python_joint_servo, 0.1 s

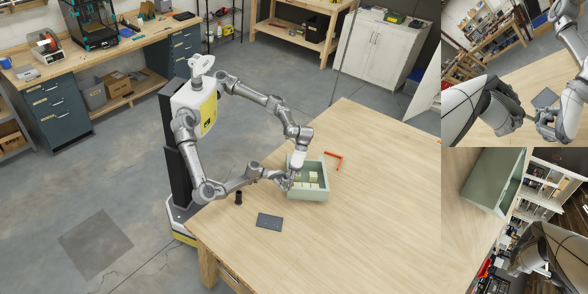R joints 39 44 -70 103 -34 -57 20, 702 -165 195, 84 -48 -26, 50 86 4, 0, tips 19 44 122, 20 56 122, 7 48 69, -11 46 61. L joints 84 11 -54 63 86 -73 -26, 701 -167 320, 3 8 -100, -3 100 8, 21, tips 15 -31 133, 27 -68 134, 7 -69 134, -11 -46 60. Torso joints 774. Base. Camera 844 -1337 1554, -32 66 -68, 91 42 -1
right.servo_j([0.675, 0.761, -1.216, 1.801, -0.591, -0.996, 0.342])
right.gripper.move(0.000)
right.move_thumb(0.019, 0.044, 0.122)
right.move_index(0.020, 0.056, 0.122)
right.move_middle(0.007, 0.048, 0.069)
right.move_ring(-0.011, 0.046, 0.061)
left.servo_j([1.466, 0.197, -0.946, 1.094, 1.501, -1.266, -0.450])
left.gripper.move(0.021)
left.move_thumb(0.015, -0.031, 0.133)
left.move_index(0.027, -0.068, 0.134)
left.move_middle(0.007, -0.069, 0.134)
left.move_ring(-0.011, -0.046, 0.060)
torso.move(0.774)
base.move(0.000, 0.000, 0.000)

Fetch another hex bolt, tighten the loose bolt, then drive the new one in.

right.servo_j([0.677, 0.762, -1.214, 1.802, -0.589, -0.997, 0.341])
right.move_thumb(0.019, 0.048, 0.120)
right.move_index(0.021, 0.052, 0.121)
left.servo_j([1.467, 0.198, -0.945, 1.096, 1.501, -1.267, -0.449])
left.gripper.move(0.006)
left.move_thumb(0.008, -0.065, 0.119)
left.move_index(0.024, -0.054, 0.129)
left.move_middle(0.006, -0.053, 0.126)
left.move_ring(-0.011, -0.046, 0.061)
base.move(0.000, 0.000, 0.001)
